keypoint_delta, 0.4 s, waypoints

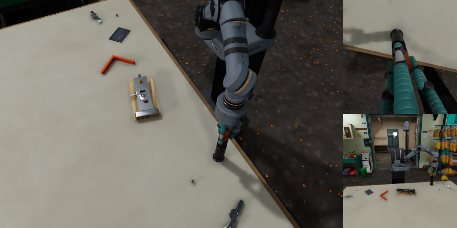R 178 856 522, 0 100 0, -100 0 6, 36. Base. Camera 1025, -1 81 59, 100 2 0

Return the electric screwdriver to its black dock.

R500499500489500501511500499 B500499500
